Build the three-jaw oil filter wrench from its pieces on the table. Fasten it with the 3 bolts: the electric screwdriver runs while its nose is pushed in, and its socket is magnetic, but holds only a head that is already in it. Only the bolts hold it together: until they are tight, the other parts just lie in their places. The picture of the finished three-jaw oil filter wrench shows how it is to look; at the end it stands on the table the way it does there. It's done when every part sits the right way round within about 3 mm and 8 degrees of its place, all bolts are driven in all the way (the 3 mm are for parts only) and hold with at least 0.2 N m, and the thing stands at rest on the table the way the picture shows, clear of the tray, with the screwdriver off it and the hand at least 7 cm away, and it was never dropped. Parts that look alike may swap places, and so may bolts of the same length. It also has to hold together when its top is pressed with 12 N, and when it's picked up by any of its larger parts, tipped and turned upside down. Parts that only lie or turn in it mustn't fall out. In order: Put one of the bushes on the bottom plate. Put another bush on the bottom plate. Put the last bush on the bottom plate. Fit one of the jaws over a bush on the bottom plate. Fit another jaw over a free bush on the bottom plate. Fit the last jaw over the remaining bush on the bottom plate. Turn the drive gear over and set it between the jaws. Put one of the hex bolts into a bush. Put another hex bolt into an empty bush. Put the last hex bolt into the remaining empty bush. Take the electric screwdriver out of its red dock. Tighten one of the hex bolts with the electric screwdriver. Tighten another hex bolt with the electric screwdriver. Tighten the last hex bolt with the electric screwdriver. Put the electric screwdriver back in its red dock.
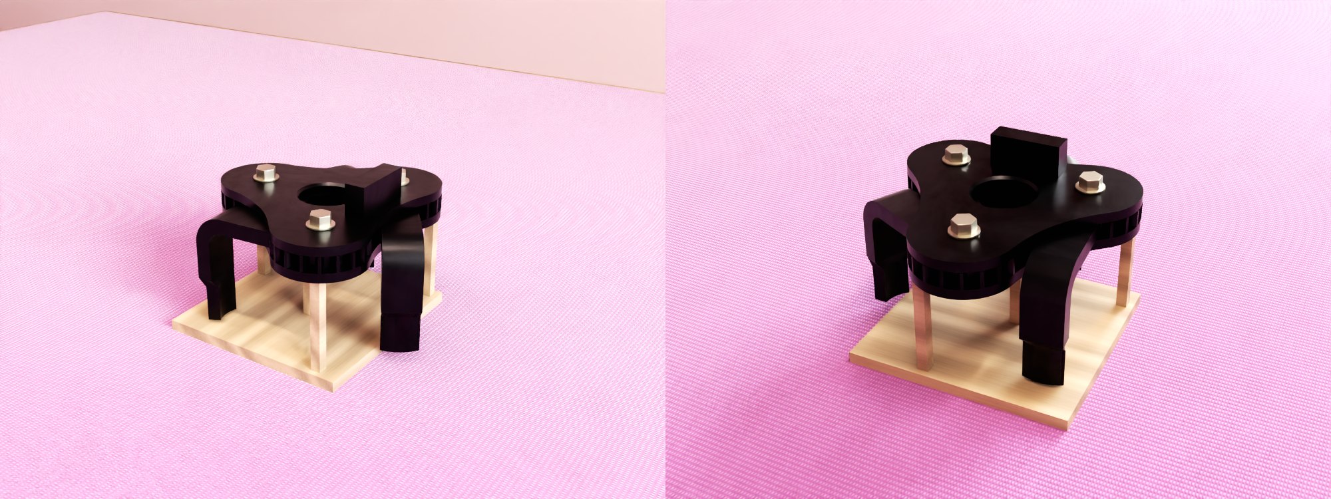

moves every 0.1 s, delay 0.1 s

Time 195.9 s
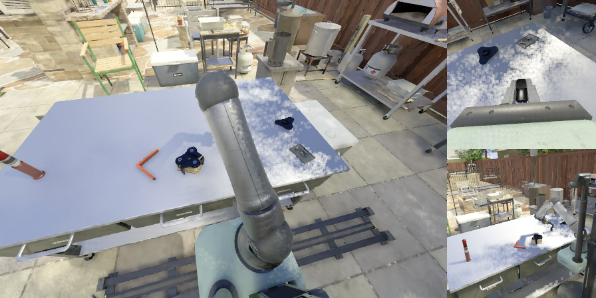C552 R528636392586549490486504401020e492552330 E487552

R497503498496499494500
R499504500
hold
R500501500
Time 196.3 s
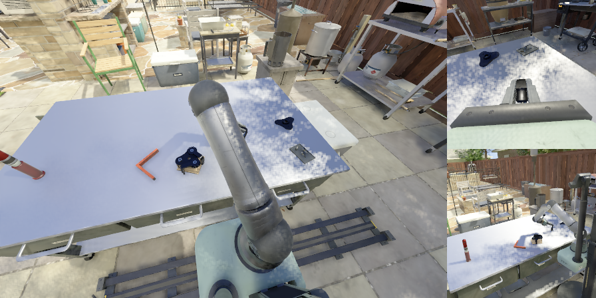C552 R527638392590542488487500401020e490555331 E487552

hold
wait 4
R500501500
R500502500500500499507
R499504500
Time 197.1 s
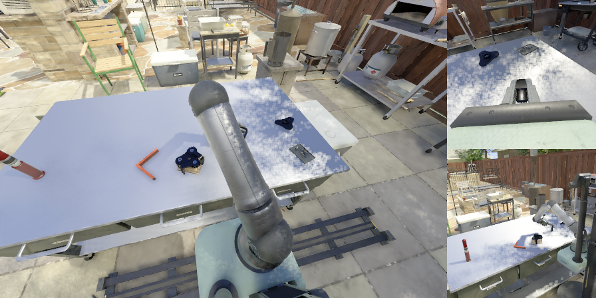C552 R527638392590542488487500401020e489555332 E487552

R497506501
R490505502
R483504503
R479506503500500501500
